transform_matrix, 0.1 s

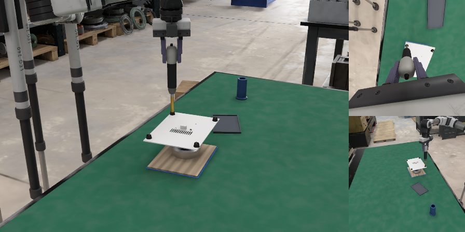R 706 -82 284, 0 0 -100, 86 51 0, 34. Base. Camera 1331 -1240 670, -43 81 -40, 88 47 -1
matrix: -0.506 0.863 0.002 0.706 0.863 0.506 -0.004 -0.082 -0.004 0.000 -1.000 0.284; gripper: 0.034
base: 0.000 0.000 0.000

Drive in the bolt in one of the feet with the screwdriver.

matrix: -0.506 0.863 0.002 0.705 0.863 0.506 -0.002 -0.081 -0.003 0.001 -1.000 0.280; gripper: 0.025
